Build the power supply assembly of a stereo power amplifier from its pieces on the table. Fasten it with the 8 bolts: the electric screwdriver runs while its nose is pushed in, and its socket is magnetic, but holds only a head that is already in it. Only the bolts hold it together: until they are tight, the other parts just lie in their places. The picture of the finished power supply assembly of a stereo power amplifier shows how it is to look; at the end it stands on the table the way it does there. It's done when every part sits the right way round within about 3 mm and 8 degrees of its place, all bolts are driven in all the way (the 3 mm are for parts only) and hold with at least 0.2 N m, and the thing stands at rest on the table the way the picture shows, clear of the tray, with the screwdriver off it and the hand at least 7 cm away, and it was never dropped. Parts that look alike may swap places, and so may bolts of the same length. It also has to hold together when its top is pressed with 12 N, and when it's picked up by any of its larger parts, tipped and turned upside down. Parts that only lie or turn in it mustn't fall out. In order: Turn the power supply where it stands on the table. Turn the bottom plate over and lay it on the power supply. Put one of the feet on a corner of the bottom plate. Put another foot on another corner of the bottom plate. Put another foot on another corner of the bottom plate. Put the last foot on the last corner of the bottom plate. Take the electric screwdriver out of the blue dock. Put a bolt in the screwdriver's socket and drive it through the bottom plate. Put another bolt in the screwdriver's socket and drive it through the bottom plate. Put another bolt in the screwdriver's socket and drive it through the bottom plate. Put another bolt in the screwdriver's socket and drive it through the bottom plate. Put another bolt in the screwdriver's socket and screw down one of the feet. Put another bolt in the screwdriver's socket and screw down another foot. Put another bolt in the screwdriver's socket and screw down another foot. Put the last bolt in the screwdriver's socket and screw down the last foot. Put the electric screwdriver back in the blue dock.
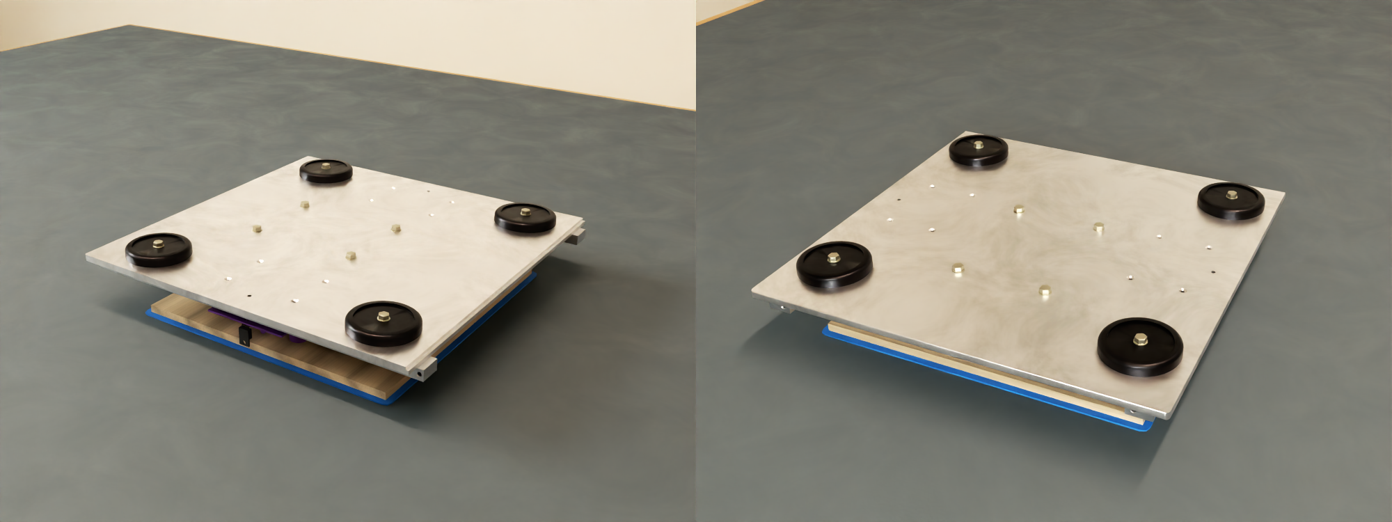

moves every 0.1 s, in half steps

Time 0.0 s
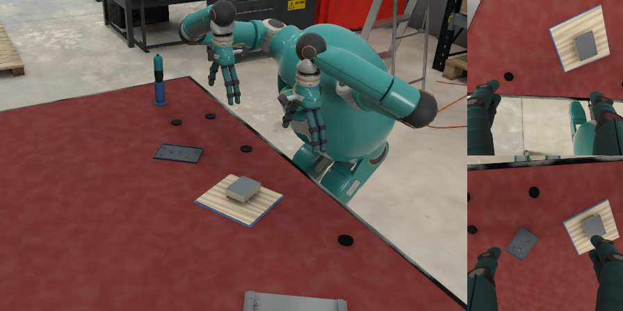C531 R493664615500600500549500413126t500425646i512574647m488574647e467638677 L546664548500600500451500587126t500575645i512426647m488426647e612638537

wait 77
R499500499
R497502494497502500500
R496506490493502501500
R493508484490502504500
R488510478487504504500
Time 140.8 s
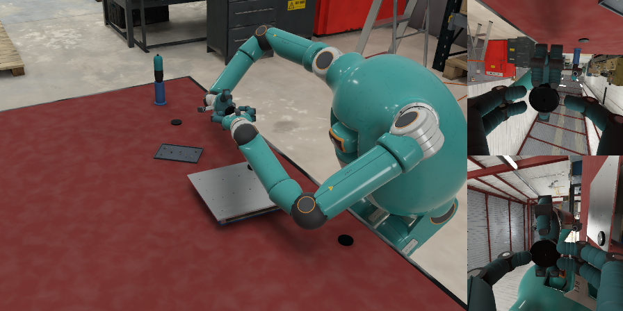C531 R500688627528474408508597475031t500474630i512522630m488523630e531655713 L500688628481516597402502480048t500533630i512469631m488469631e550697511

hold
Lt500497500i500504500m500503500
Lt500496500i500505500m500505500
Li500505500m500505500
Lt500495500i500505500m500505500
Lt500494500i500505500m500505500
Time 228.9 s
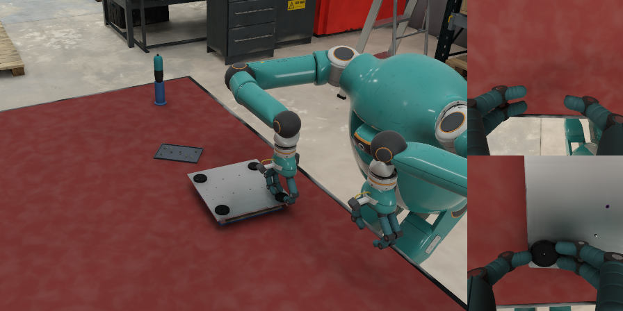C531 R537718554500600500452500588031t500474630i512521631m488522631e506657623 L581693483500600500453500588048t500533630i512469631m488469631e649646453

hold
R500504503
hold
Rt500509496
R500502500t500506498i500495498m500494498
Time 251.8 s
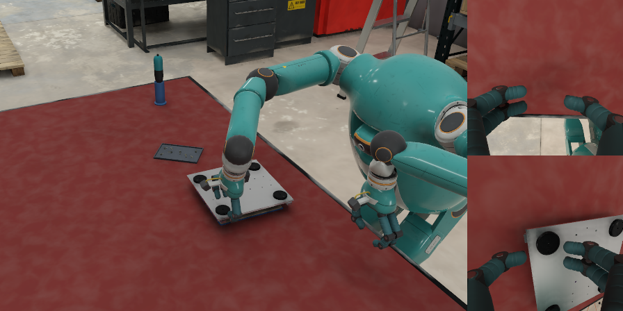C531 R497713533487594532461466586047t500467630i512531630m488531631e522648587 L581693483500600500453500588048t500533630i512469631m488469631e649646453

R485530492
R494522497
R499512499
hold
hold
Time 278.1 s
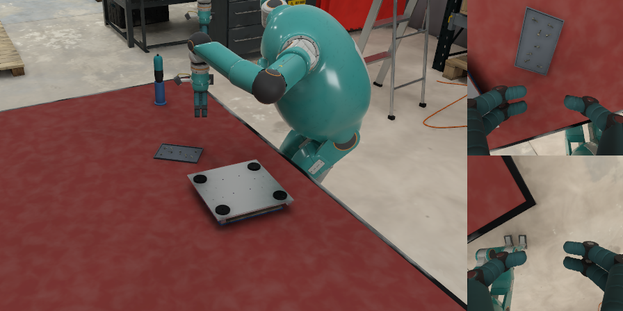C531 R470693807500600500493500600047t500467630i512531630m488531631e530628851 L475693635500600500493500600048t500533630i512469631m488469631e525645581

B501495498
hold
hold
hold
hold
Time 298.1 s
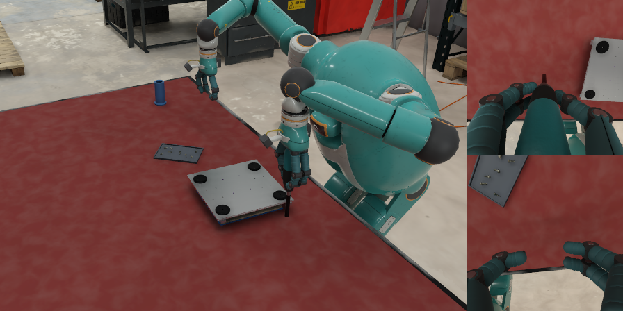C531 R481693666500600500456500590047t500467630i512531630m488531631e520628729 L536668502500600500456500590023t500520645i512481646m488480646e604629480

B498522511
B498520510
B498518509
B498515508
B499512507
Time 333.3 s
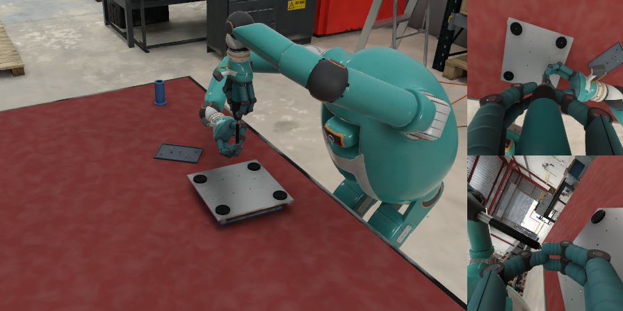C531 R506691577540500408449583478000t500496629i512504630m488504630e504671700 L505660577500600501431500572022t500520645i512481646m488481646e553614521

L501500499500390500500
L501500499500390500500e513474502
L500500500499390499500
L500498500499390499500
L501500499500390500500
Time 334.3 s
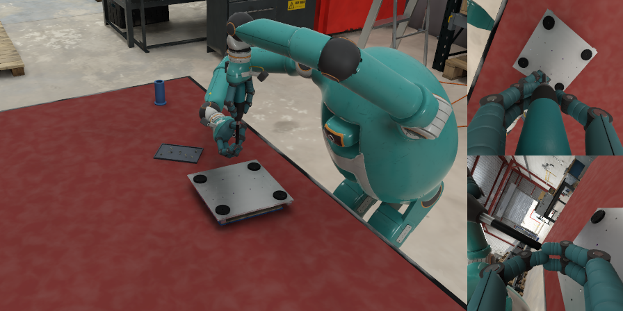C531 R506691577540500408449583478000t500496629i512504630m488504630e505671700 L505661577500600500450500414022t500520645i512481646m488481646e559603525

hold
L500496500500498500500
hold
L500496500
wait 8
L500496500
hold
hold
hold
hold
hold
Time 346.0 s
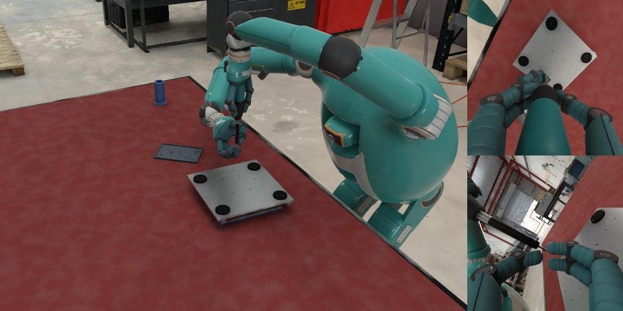C531 R506691577540500408449583478006t500488629i512511631m488511630e505671700 L505660577500600500453500412022t500520645i512481646m488481646e559602525

Ri500502500
hold
L500496500
L500490500
R500500503 L501482501500506500500
R498504507 L501476501500520500500
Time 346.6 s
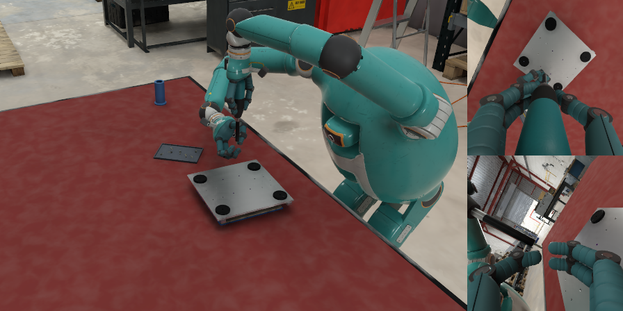C531 R506691578540500408449583478008t500487629i512512630m488512631e505671700 L505658577500600500449500414022t500520645i512481646m488481646e559602526

R491508517503500500500 L503478503500540500500
R478508529514500500500 L504488504500566500500
R462508541527500500500 L506502503500584500500
R446508550541502500500 L503514503501594499500
R433508554552504500500t500501500i500499500m500499500 L503520506501598499500
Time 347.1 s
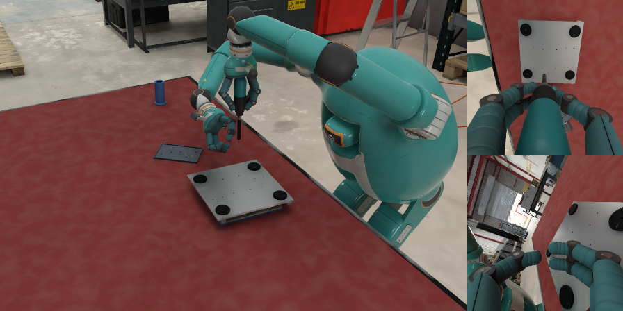C531 R496694588539523411449586500008t500487629i512512630m488512631e505658703 L506658578501600501405501469022t500520645i512481646m488481646e557606524

R427510554558506501500t500504498i500497498m500497498 L504526507500600500500
R427512554561510501500t500508496i500494497m500493497 L505532506500600500500
R427514554559514502500t500514492i500489494m500489494 L505540506500600500500e488532487
R426516553558516503500t500511494 L507546504501600501500
R427522551559516505500t500495504i500503503m500503503 L504552504503600500500
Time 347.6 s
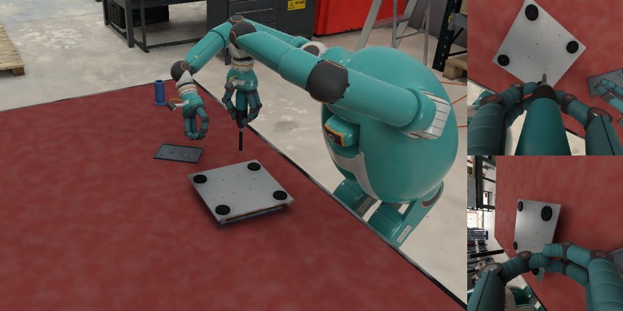C531 R476699604529568433451571550000t500497624i512504626m488504627e504644702 L507669579500600501420500560022t500520645i512481646m488481646e553615521

R430530548558518506500t500492505i500506504m500506504 L501556504501594499500
R433538546554520508500 L501556504500582500500
R435544547552520509500t500495502m500504501 L503552503501562501500
R438546545552520512500i500502501e474502461 L504542502501536501500
R441546542550520513500m500502500 L501530501500518500500
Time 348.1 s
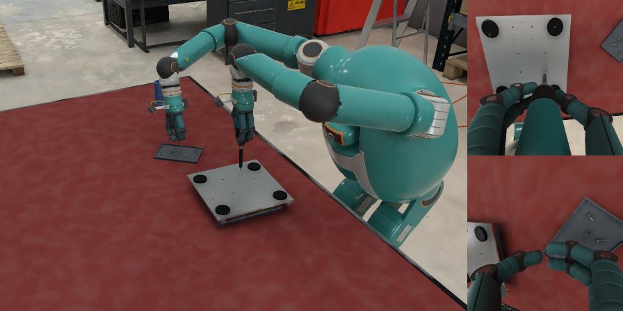C531 R459710617515593466459537583005t500488629i512510630m488510631e498644693 L508682580501600501465499594022t500520645i512481646m488481646e550626518

R442548540546520514500 L499518501
R449552536541518514500t500499500i500501500 L500514500
R461544526531514512500i500501500
R477538516521510508500 L500498500
R488526508511504503500 L500498500
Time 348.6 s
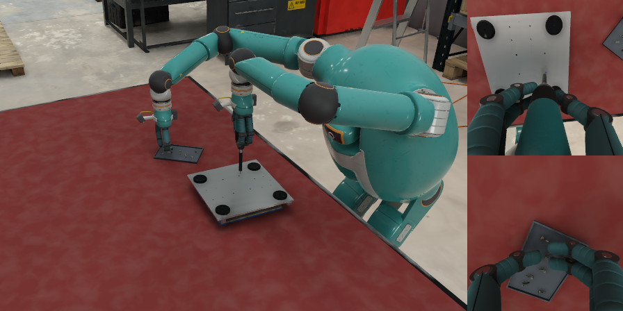C531 R446722626501600499471502596007t500487629i512512631m488512631e493648683 L507685580501600501468499595022t500520645i512481646m488481646e549627518

R497514503504502502500
R500506500501500501500
R501502499
hold
hold
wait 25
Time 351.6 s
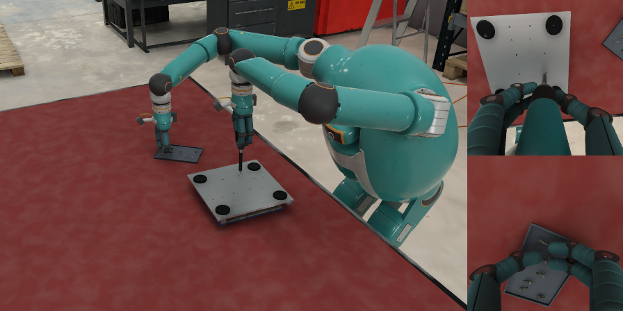C531 R445724626501600500471501596007t500487629i512512631m488512631e492649682 L508685580501600501468499595022t500520645i512481646m488481646e549627518

L497500503
L494500505
L496502504
L499504501
L500506500
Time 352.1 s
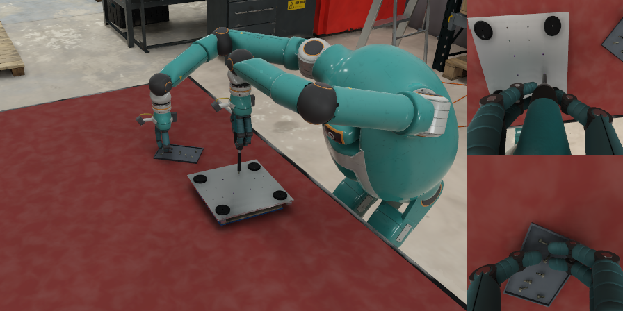C531 R445724626501600500471501596007t500487629i512512631m488512631e492649682 L507686581501600501468499595022t500520645i512481646m488481646e549628519

L503506500
L503504500
L500502500
L500502500
L500504500
L500506500
L500498500
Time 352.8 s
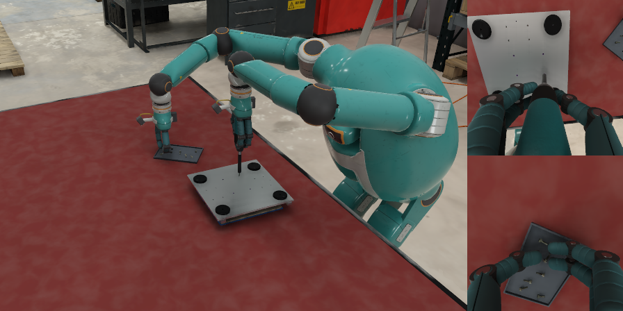C531 R445723626501600500471501596007t500487629i512512631m488512631e492649682 L507688581501600501468499595022t500520645i512481646m488481646e549628519

hold
Lt500467483
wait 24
L499498499
hold
hold
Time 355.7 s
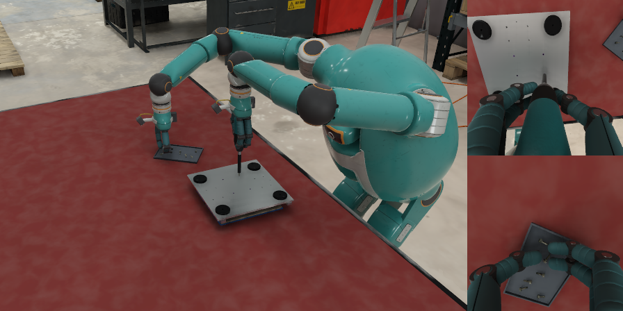C531 R445724626501600500471501596007t500487629i512512631m488512631e492649682 L507688581501600501468499595022t500520645i512481646m488481646e549628519

hold
L503500500
L501500501
hold
L499498501
L499498501
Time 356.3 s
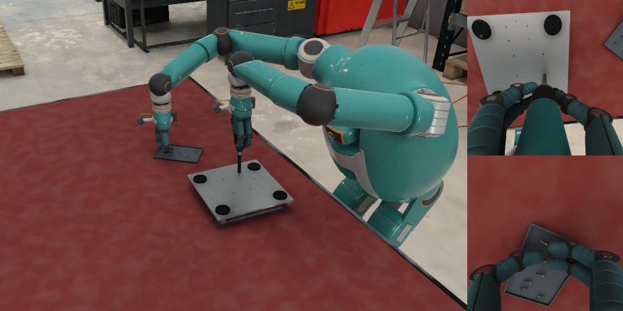C531 R445724626501600500471501596007t500487629i512512631m488512631e492649682 L507688581501600501468499595022t500520645i512481646m488481646e549628519

L499498501
L499498499
hold
L500500500
hold
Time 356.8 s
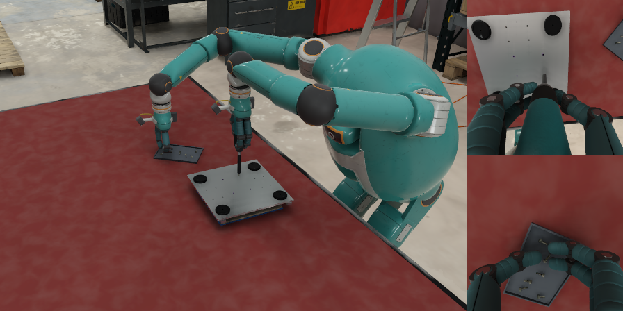C531 R445724626501600500471501596007t500487629i512512631m488512631e492649682 L506688581501600501468499595022t500520645i512481646m488481646e549629519

L500500500
L500502500
L500504500
L500504500
L500502500
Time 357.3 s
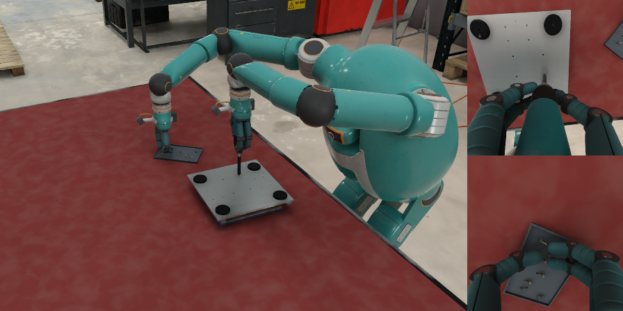C531 R445724626501600500471501596007t500487629i512512631m488512631e492649682 L506689581501600501468499595022t500520645i512481646m488481646e549629519

L500502500
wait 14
Lm500527488
hold
hold
hold
hold
hold
hold
L500506500
L500508500
L500510500
L500510500
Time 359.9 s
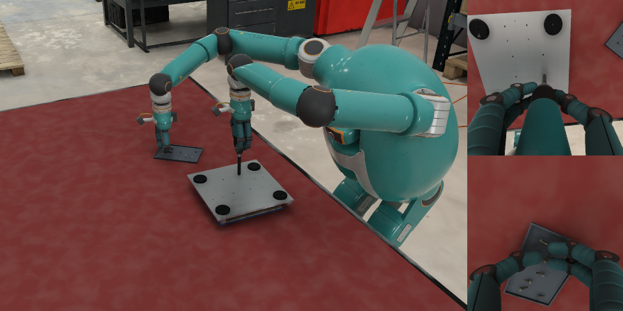C531 R446723626501600500471501596007t500487629i512512631m488512631e492649682 L507690581501600501468499595022t500520645i512481646m488481646e548630519

L500510500
hold
hold
hold
Le499512496
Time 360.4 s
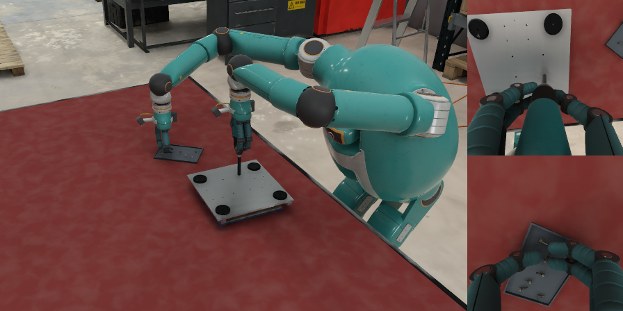C531 R446724626501600500471501596007t500487629i512512631m488512631e492649682 L507690581501600501468500595022t500520645i512481646m488481646e548630519

L500508500
hold
hold
hold
hold
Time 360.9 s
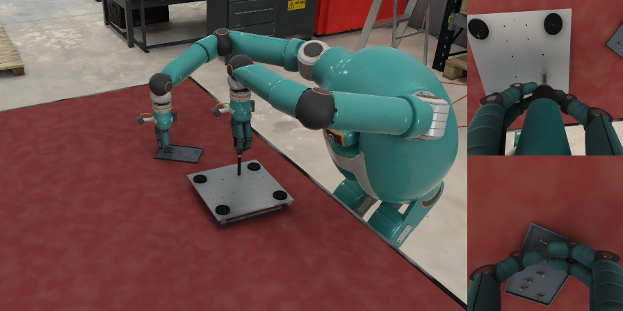C531 R446723626501600500471501596007t500487629i512512631m488512631e492649683 L507690581501600501468500595022t500520645i512481646m488480646e548631519

L500508500
hold
L500508500
hold
L500508500
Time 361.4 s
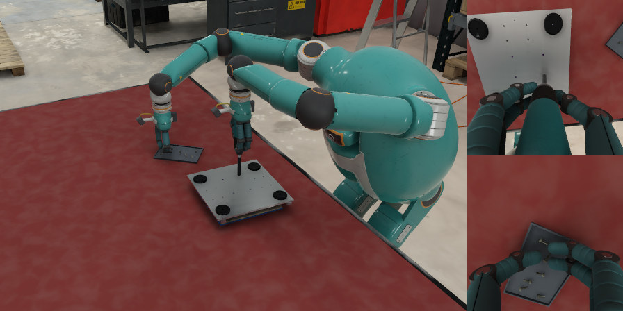C531 R446724626501600500471501596007t500487629i512512631m488512631e492650683 L507690581501600501468500595022t500520645i512481646m488480646e548631519

hold
L500508500
hold
hold
L500508500
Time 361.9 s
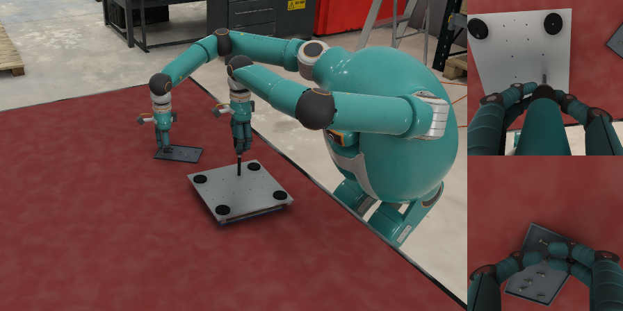C531 R446724626501600500471501596007t500487629i512512631m488512631e492650683 L507691581501600501468500595022t500520645i512481646m488480646e548631519

hold
hold
L500508500
hold
hold
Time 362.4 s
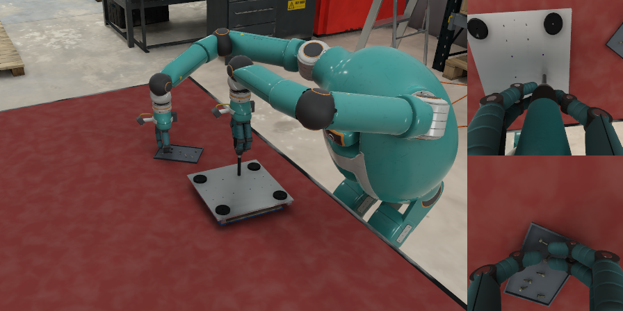C531 R446723626501600500471501596007t500487629i512512631m488512631e492650683 L507691581501600501468500595022t500520645i512481646m488480646e548631519

L500508500
hold
hold
L500508500
hold
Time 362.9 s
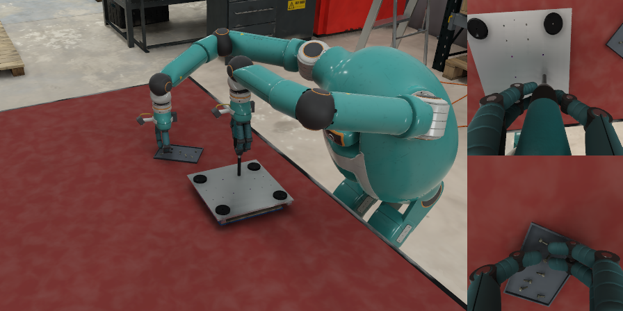C531 R446723626501600500471501596007t500487629i512512631m488512631e492650683 L507691581501600501468500595022t500520645i512481646m488480646e548631519

hold
L500508500
hold
hold
L500508500
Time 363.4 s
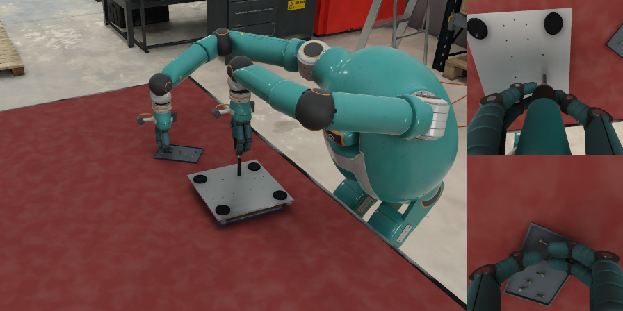C531 R446723626501600500471501596007t500487629i512512631m488512631e492650683 L507691581501600501468500595022t500520645i512481646m488480646e548631519

hold
hold
L500508500
hold
hold
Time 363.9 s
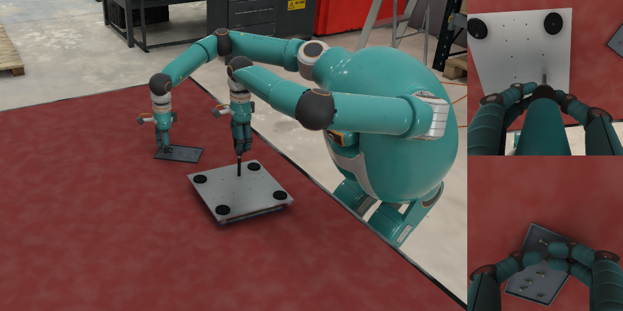C531 R446723626501600500471501596007t500487629i512512631m488512631e492650683 L507691581501600501468500595022t500520645i512481646m488480646e548631519

L500508500
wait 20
L500508500
hold
hold
hold
hold
hold
hold
hold
hold
hold
hold
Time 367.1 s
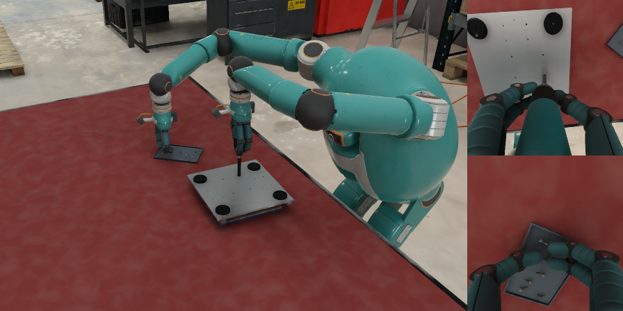C531 R446723626501600500471501596007t500487629i512512631m488512631e492650683 L507691581501600501468500595022t500520645i512481646m488480646e548631519

R500498500500498500500
R500492500500492500500
R501490501500476500500
R504490502500458500500
R505494506500440500500
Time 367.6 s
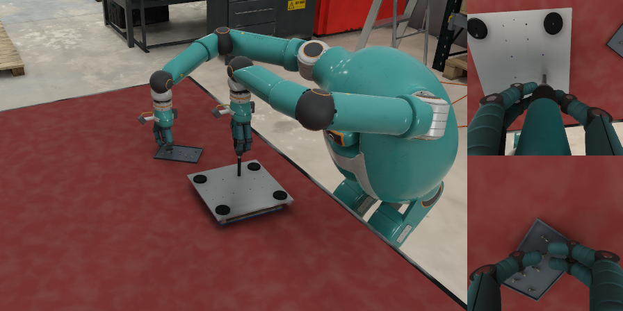C531 R446721627501600500449501586007t500487629i512512631m488512631e492649684 L507691581501600501468500595022t500520645i512481646m488480646e548631519

R505500509500424500500
R507504510500414500500
R507506510500412500500
R508506509500416500500
R507506507500424500500
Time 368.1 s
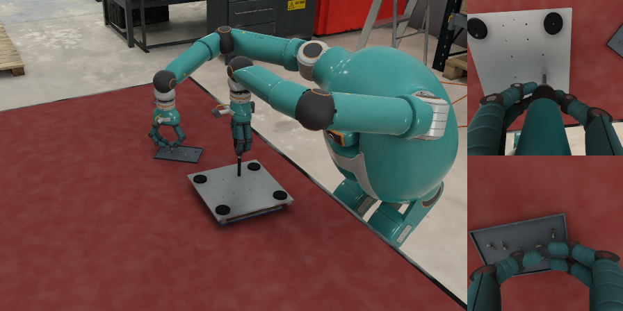C531 R448722629500600500405500531007t500487629i512512631m488512631e494649686 L507691581501600501468500595022t500520645i512481646m488480646e548631519

R504506507500440500500
R501506504500460500500
R500502503500480500500
R500500500e499492499
R500500500500498500500
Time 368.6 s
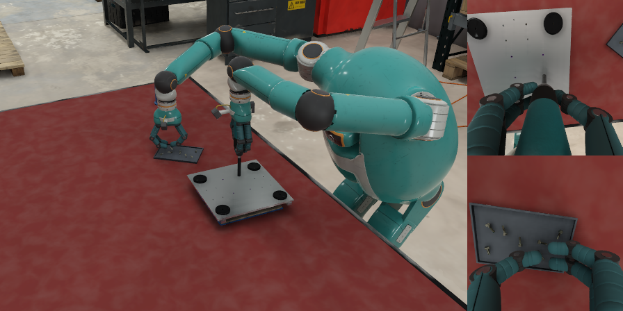C531 R449723630500600500400500499007t500487629i512512631m488512631e494648687 L507692581501600501468500595022t500520645i512481646m488480646e548632519

hold
L500508500
hold
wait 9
R499506499
R497518500
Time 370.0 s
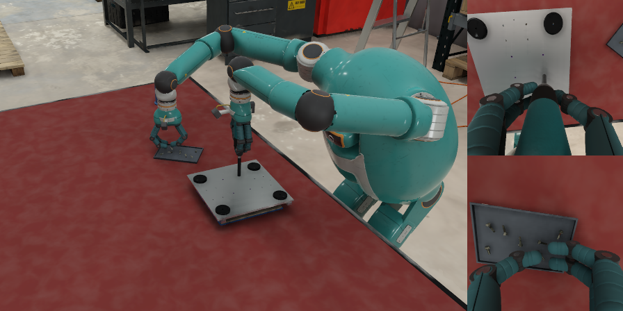C531 R449723630500600500400500498007t500487629i512512631m488512631e494648687 L507691581501600501468500595022t500520645i512481646m488480646e548632519

R497524500 L500508500500500500500
R500522500
R500518500
R500512500
R500508500
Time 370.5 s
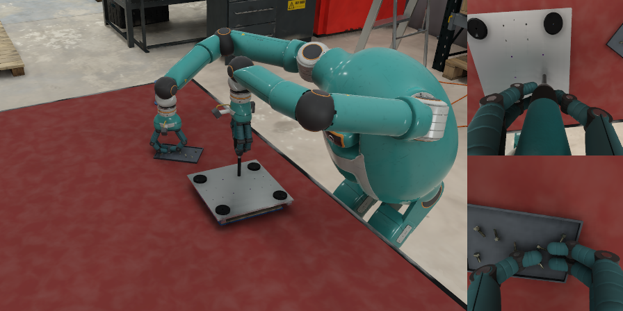C531 R449728630500600500400500498007t500487629i512511630m488511630e494650687 L507691581501600501468500595022t500520645i512481646m488480646e548632519

R500506500 L500510500
R500504500t500505501i500496501m500496501
R500502500
Ri500495500m500495500
Rt500504500i500495500m500495500
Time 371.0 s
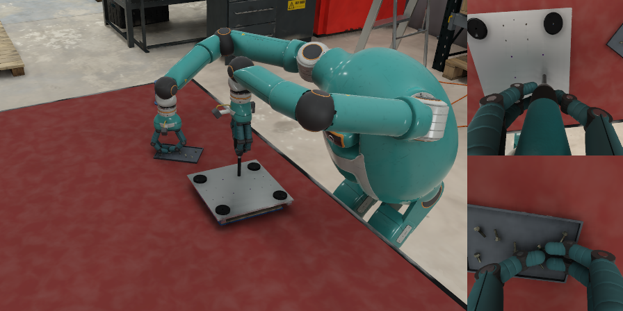C531 R449728630500600500400500498000t500492630i512507631m488508631e494650687 L507692581500600501468500595022t500520645i512481646m488480646e548632519

Rt500501499i500499499m500499499
Rt500503498i500498499m500498499
Rt500504497i500496498m500496498
hold
R499498501t500504498
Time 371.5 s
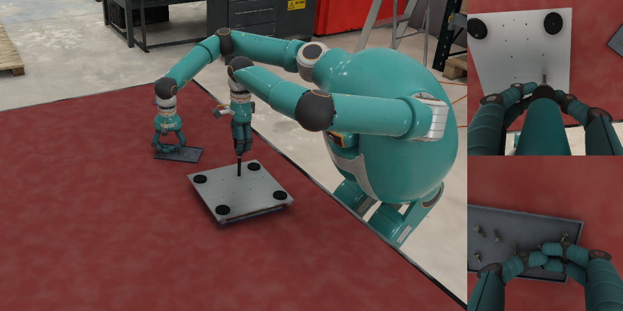C531 R449728630500600500400500498000t500494628i512504629m488504629e494650687 L507692581501600501468500595022t500520645i512481646m488480646e548632519

R499496501t500501499i500499500m500499500
R499488499
R499482499t500502499i500498499
R500484500
hold
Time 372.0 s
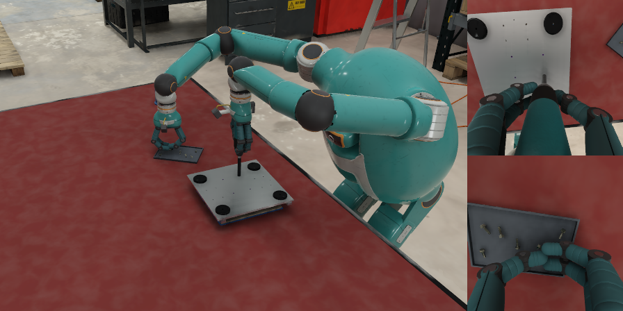C531 R449725630500600500400500498000t500494628i512504630m488504630e494649687 L507692581501600501468500595022t500520645i512481646m488480646e548632519

hold
hold
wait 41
R500498497499500499500 L500506500
R503490494497502497500 L501500499
R512478489490504495500 L500490497
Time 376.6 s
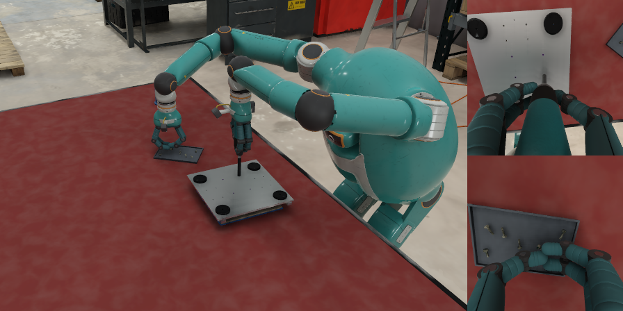C531 R449724630501600499400501498000t500495628i512504630m488504630e494649687 L507691581501600500468500595022t500520645i512481646m488480646e548632519

R526464478481508491500 L499476499500502500500
R541452467472512485500 L500460497500504500500m500526488
R551446458465514480500 L504446496500508500500
R555448451461516479500t500503499m500498499 L507444493500512500500
R558450448458516476500t500503498i500497499 L506442492500516500500
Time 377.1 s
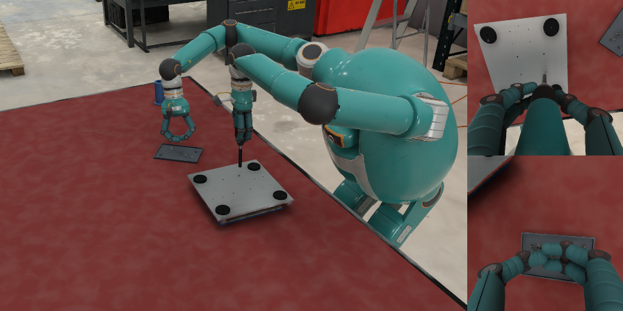C531 R461711619513595471402516508000t500495628i512504630m488504630e499645694 L507680580501600501474500596022t500520645i512481646m488480646e550627518

R561452446458516473500t500504498m500497499 L506442489500518500500
R561456446459516470500i500496498m500497498 L503442489500520500500
R561460446457514469500t500505497m500496498 L503444486500520500500
R563464444457514466500i500496498 L506442486500522500500
R566470441457512466500e509504513 L509444483500526500500
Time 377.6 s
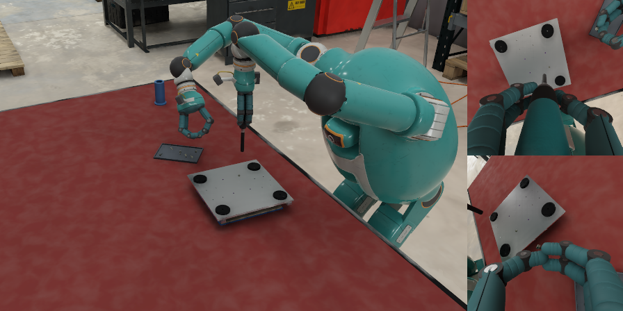C531 R476699605528573438410543510000t500495629i512504630m488503629e504643701 L508666577500600501490499600022t500520645i512481646m488480646e552620517

R567476440456510464500t500505497i500495498 L509444483500532500500
R567482440457510463500 L509452483500536500500e516472496
R570490440458508460500e496544498 L508468485499536499500e516476496
R567488440458506460500i500496498 L502478490499530499500
R560490441460506463500 L496490501500520500500
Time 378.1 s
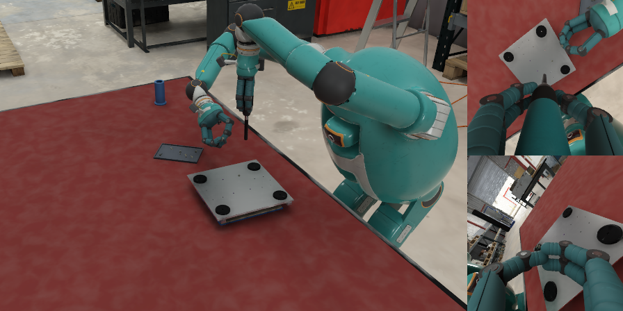C531 R497692586540526412434574492000t500495629i512503630m488503630e503653701 L511654572501600500524500597022t500520645i512481646m488481646e556614516

R554496450466504466500i500497498m500497499 L490506512500510500500
R538498465474502475500t500504498 L485506519
R525500480484502485500 L487506518
R512500489 L490506512
Rt500503498 L496504507
